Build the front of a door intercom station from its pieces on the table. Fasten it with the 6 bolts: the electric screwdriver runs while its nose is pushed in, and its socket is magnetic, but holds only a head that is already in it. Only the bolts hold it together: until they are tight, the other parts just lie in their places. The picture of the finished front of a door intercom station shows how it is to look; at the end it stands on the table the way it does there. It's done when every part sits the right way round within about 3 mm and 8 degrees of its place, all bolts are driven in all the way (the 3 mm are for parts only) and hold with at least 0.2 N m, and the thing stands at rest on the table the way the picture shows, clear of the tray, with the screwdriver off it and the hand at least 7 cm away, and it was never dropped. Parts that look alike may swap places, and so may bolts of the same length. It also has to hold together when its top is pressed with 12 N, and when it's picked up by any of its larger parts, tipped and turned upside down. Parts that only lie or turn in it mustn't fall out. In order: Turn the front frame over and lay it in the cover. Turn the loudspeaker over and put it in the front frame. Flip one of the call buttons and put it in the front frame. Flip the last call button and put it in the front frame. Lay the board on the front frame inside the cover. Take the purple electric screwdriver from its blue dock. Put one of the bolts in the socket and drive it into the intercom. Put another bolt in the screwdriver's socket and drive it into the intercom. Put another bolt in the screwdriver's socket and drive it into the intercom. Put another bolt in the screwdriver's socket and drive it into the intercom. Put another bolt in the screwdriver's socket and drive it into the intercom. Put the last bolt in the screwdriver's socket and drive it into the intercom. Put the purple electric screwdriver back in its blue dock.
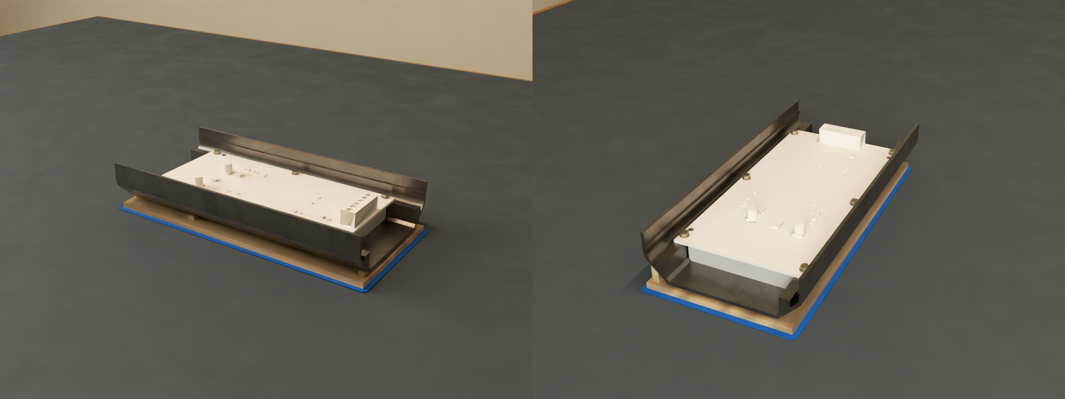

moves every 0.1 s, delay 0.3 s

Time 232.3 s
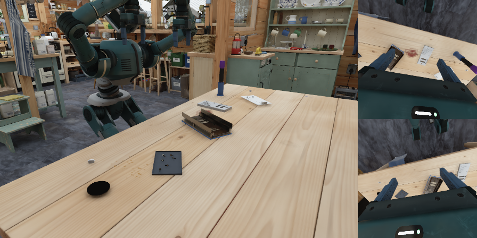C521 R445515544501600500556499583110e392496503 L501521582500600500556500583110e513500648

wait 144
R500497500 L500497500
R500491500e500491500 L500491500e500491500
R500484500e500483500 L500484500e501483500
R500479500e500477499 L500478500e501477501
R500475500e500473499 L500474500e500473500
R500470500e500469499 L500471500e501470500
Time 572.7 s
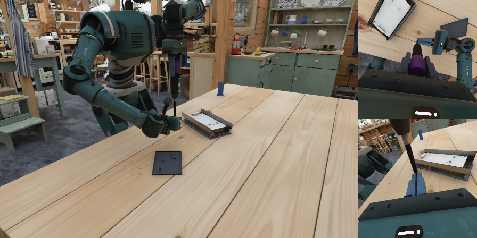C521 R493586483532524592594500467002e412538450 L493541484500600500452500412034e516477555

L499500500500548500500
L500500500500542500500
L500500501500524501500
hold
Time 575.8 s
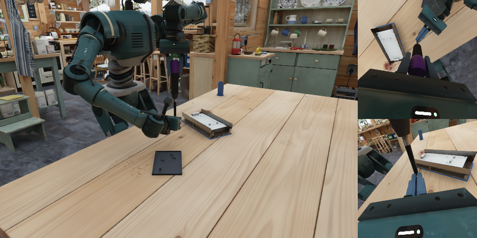C521 R493586483532523592594500467002e412538450 L493541484500600500400500493034e518482555

L500499500500475500500
L500500501
L500501500500498501500
hold
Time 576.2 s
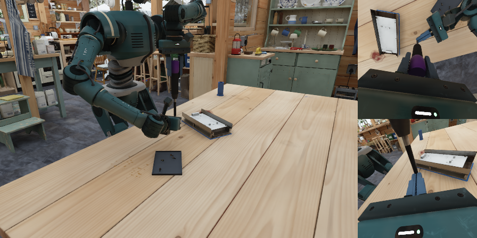C521 R493586483532523592594500467002e412538450 L493541484500600500412500453034e517480555

L500501500
L499501500500500500500
hold
L500500500
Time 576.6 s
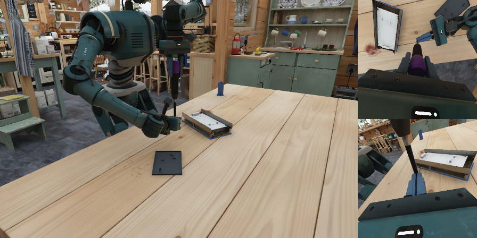C521 R493586483532524592594500467002e412538450 L493542484499600500417499445034e517480555

hold
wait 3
R500499500501500500514
R500499500501500500512
R499500500500500500500
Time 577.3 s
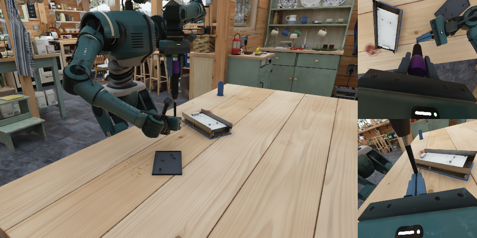C521 R493586483532524592594500467002e412538450 L493542484500600500417500445034e517480555

hold
R500501500
L500496500
L500494501
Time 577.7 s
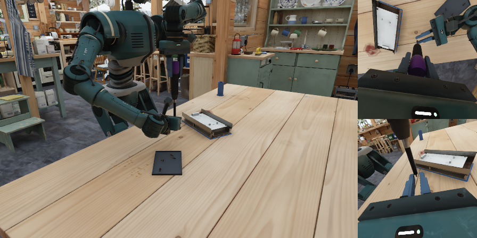C521 R493586483532523592594500467014e412538450 L493542484499600500417499445034e517480555

R499500500 L501490503
R499500499 L502488506500502500500
R498499495499499499500 L504490513500505500500
R497498490498498499500 L506494521500508500500
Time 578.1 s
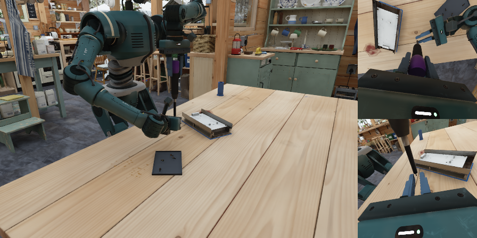C521 R493586483532523592594500467014e412538450 L493541484499600500417499445034e517479555

R496499485495495498500 L510500531500511500500
R496500482492492496503 L513506539500514500500
R497502480487487494500 L516510543500516500500
R498504479483484492493 L516511544501516500500
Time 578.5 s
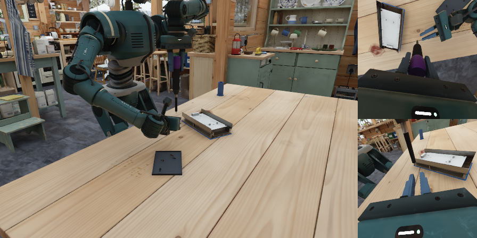C521 R492586481531525592595499468014e412538450 L495538489500600500413499451034e521476560

R500505478481482491500 L515511542501515500500
R500506478480480491493 L514512538501515500500e520502533
R501506477479479491500 L511514532501513500500
R501506476479480490500 L508514525500509500500
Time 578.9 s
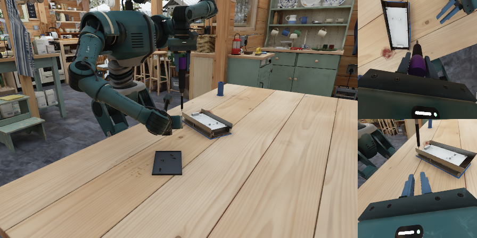C521 R491586472517539590598486487016e419535449 L501542508500600499404500472034e534476575

R501506476479480490500 L504513515500505500500
R501506476479480490500 L502512507501502500500
R502505475479479490500 L502509503501501500500
R502505475479480491500 L501505501
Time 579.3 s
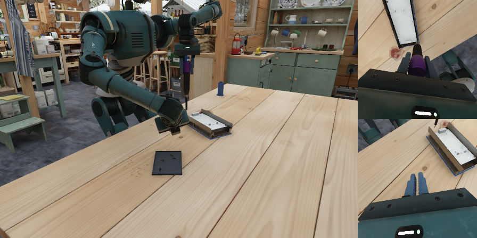C521 R492589462499564576593473524007e427529448 L506548522500600499400500491034e541478587

R503504476479480490500e499485496
R503504475479480490500 L499500500
R503504474479480491500
R504504475480480491500
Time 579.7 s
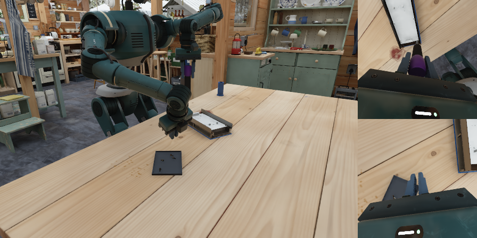C521 R492591452490586551576474559007e430524447 L507552524500600500400500493034e542480588

R504505478483483491500
R504507482485486493500
R503509487489490495500
R501510492493494497500
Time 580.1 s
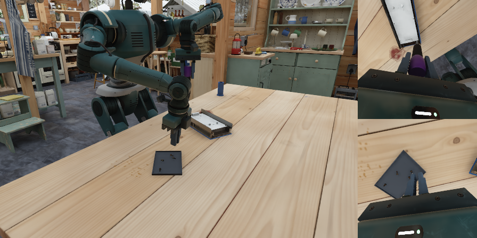C521 R494593441493598519550487586007e427519446 L507553524500600500400500493034e542480588

R500510496497497498500
R500507499
hold
hold
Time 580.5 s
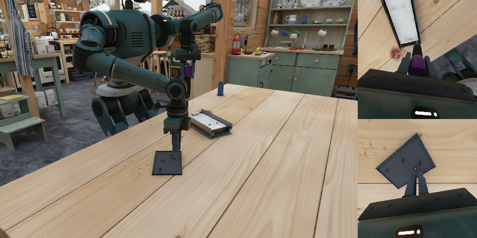C521 R495597435500600501535499594007e425519445 L507553524500600500400500493034e542480588

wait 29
R500501500
R500502500
R500504500 L500500499
R500506500 L500500497
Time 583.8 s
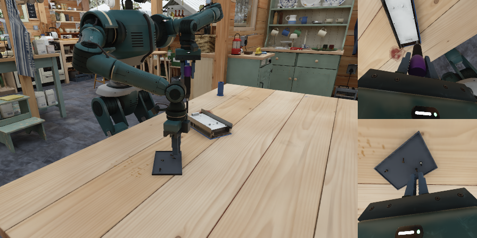C521 R495598435501600500534499594007e425520445 L507553524500600500400500493034e542480588

R500507500 L501501496
R500508500 L501501497
R500508500 L500502498
R500506500 L500501499
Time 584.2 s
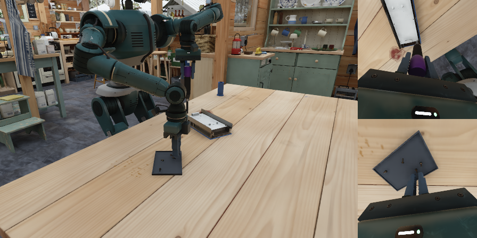C521 R495600435501600500534499594007e425521446 L507553523500600500400500493034e542480587

R500505500 L500501500
R500504500
L500500500
hold
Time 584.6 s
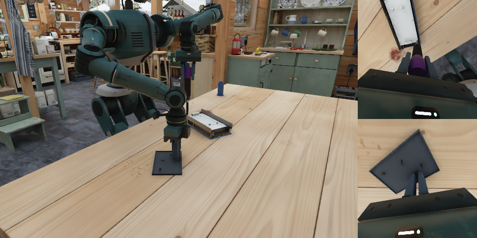C521 R495603434501600501534499594007e426522446 L507554522500600500400500493034e542481586

R500500500500499500493
hold
R500500500500500500500
L500499501
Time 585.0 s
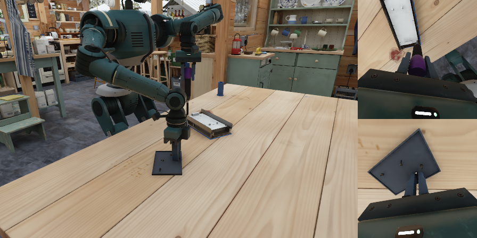C521 R495604434501600500533499594007e426523446 L507554522500600500400500493034e542481586

hold
L500500500
hold
hold
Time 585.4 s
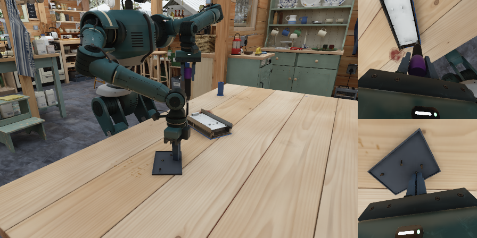C521 R495604434500600500533499594002e427523446 L507554522500600500400500493034e542481587

hold
L500500500
hold
L500500500
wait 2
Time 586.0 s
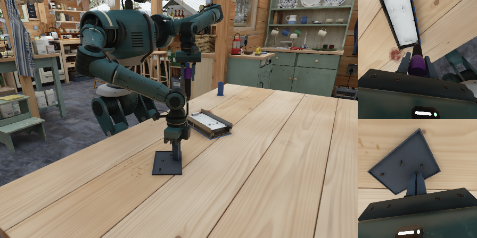C521 R495604434501600500533499594002e427523446 L507555522500600500400500493034e542481586

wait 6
R500498500 L500500500
R500495500
R500491502501502501500 L500502501
R500489505504504502500 L500503501
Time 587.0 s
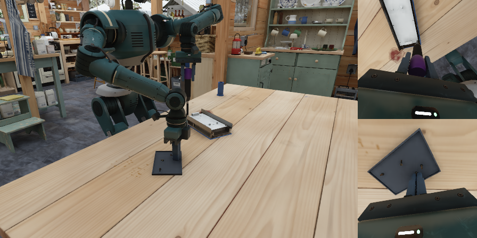C521 R495604434500600500533499594002e427523446 L507555522500600500400500493034e542482586

R499488511508508503500 L500503500
R498489517511511505500 L500504500
R498491523515515507500 L499505500
R498493528519519509500 L500506500
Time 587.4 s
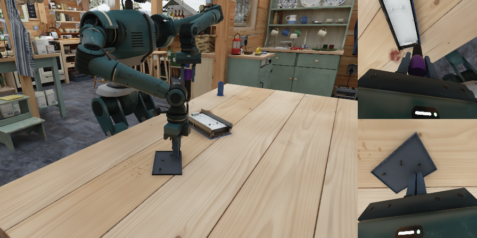C521 R495600436499600505537496593002e426521446 L507556522500600499400500493034e542482587

R497494530520520510500 L500506500
R498495530520520510500
R499494530521520511500 L500505501
R500493529522520512500
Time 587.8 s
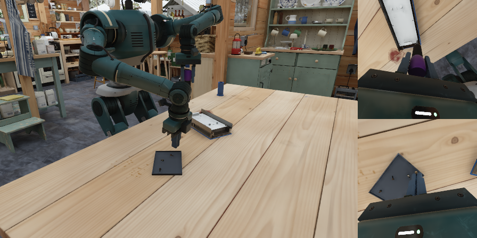C521 R494596446492595530560481577002e429522447 L507557522500600500400500493034e542482586

R499493529521519513500
R499493528521518513500
R500493529522517513500 L499505500
R500492529522516513500
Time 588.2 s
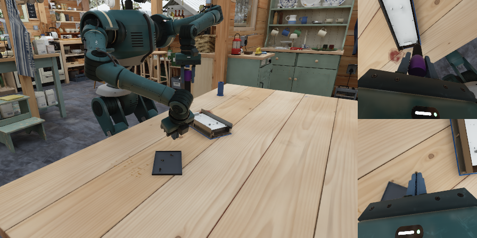C521 R494593459490579560584474548002e432527449 L507557522500600500400500493034e542483586

R500491528522515513500 L500505501
R501491527522515513500
R501492524520513512500e491512502
R500493521517510510500 L500505500
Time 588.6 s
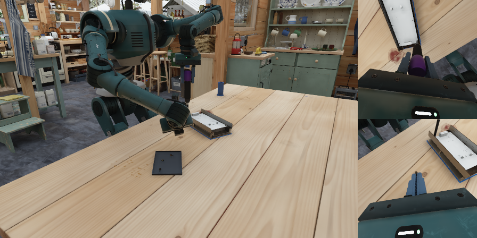C521 R493590471495554584597482517002e432533452 L507557522500600500400500493034e542483586

R500494514512507507500
R500496509508505504500
hold
R500500501
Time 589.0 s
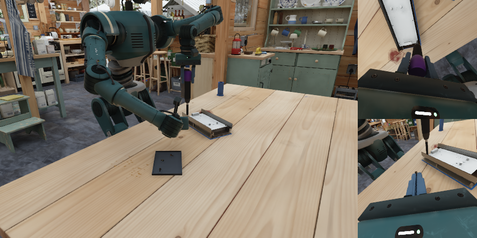C521 R493587481504528596600497496002e428539453 L507558522500600500400500493034e542483586

R500500500500500500500
hold
hold
hold
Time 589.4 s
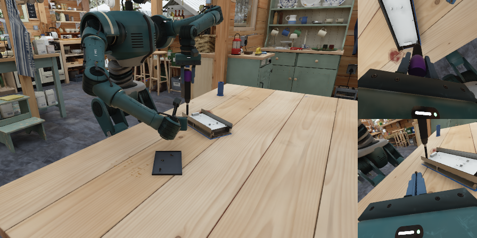C521 R493586483507523597600500493002e427540453 L507558522500600500400500493034e542483586

hold
hold
hold
hold
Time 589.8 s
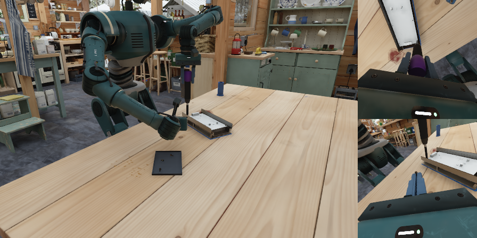C521 R493586483507523597600500493002e427540453 L507558522500600500400500493034e542483586

hold
hold
hold
hold
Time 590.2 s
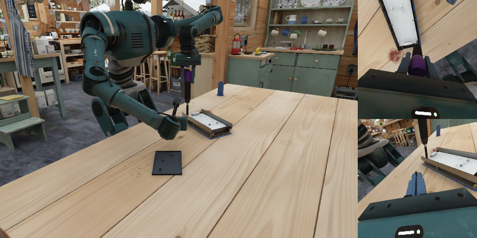C521 R493586483507523597600500493002e427540453 L507558522500600500400500492034e542483586

hold
hold
hold
hold
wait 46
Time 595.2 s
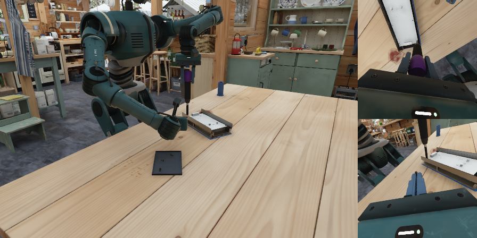C521 R493586483507523597600500493002e427540453 L507558522500600500400500493034e542483586

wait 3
L500502500
L500500500
L500497500
L499494500
L499489500
L499483499
L499481495
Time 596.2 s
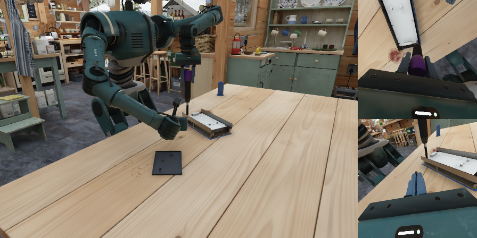C521 R493586483507523597600500493002e427540453 L507557522500600500400500493034e542483586

L497480488500500499500
L492479480500500498500
L490479472499499498500e484488477
L487480464499499498500
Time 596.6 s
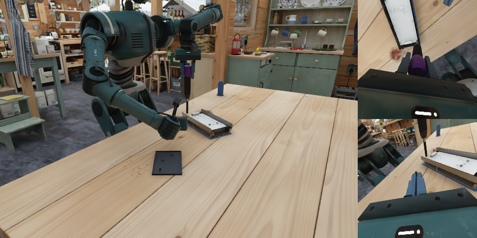C521 R493586483507523597600500493002e427540453 L507551521500600500400500493034e541481586

L485483459
L484484458
L484484459499500501500
L485486464499501502500
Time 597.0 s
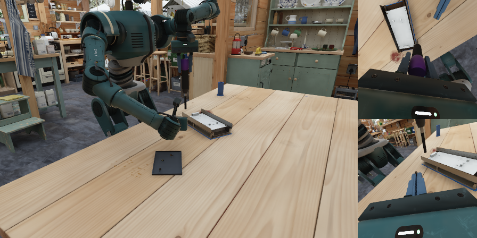C521 R493586483507523597600500493002e427540453 L503542509503600500400502492034e535476576

L487490469
L491497477500500501500
L494502484500500501500
L497505492
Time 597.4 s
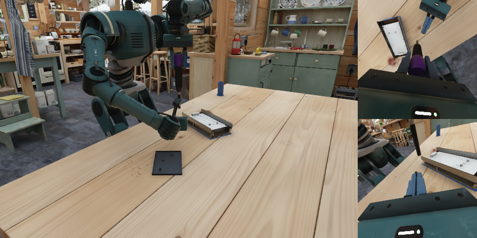C521 R493586483507523597600500493002e427540453 L496536492501600500400501492034e523477562

L499507498
L500506500
L500503500
hold
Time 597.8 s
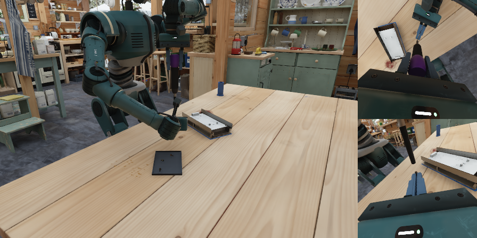C521 R493586483507523597600500493002e427540453 L493536484500600500400500493034e517479555

hold
hold
hold
hold
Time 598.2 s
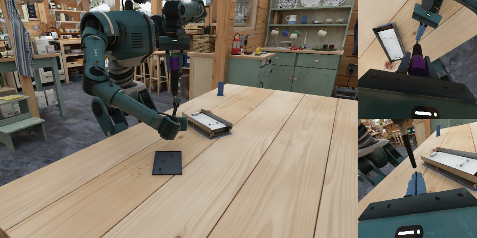C521 R493586483507523597600500493002e427540453 L493538484500600499400500493034e518480555

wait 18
L500500500
L500501500
L499503499
L499504499
L500504499
L500504499
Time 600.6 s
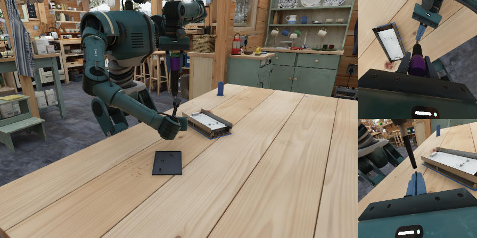C521 R493586483507523597600500493002e427540453 L493539484500600499400500493034e518480555

L500503499
L500501500500499500500
R500499500 L500500500500485500500
L500499500500466500500
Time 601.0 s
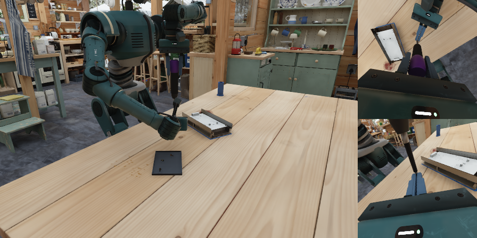C521 R493586483507523597600500493002e427540453 L493541484500600500400500493034e517481555

L500499500500455500500
L500500501500453500500
L500500501500452500500
L500499501500453501500e496490501
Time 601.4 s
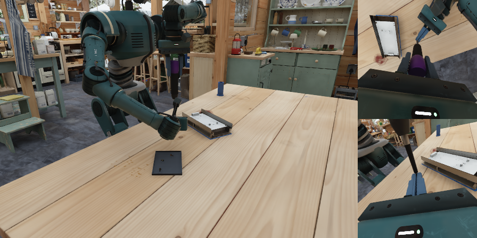C521 R493586483507523597600500493002e427540453 L493542483500600500408500460034e517481555

L500499500500481501500
L499499500500520500500
L499500500500542500500
L500499500500548501500
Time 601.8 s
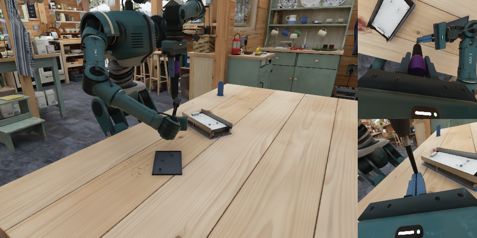C521 R493586483507523597600500493002e427540453 L493542484500600499453500412034e516478555

L500499500500548501500
L499500500500548501500
L499500500500534500500
L500500500500514500500
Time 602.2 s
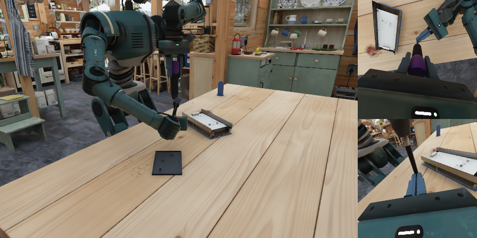C521 R493586483507523597600500493002e427540453 L493542484500600500411500455034e517480555

hold
hold
hold
hold
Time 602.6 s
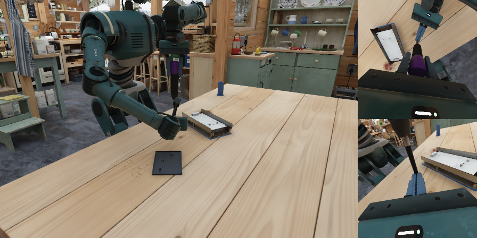C521 R493586483507524597600500493001e427540453 L493542484500600499400500493034e517482555

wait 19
L500498500
L500498500500495500500
L500498501500482500500
L500498501500471500500
L500499500500467500500
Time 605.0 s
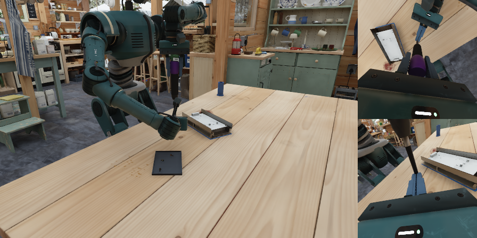C521 R493586483507523597600500493001e427540453 L493542484500600500400500492034e517482555

L500499500500471500500
L499500500500485500500
L499500500500496500500
hold
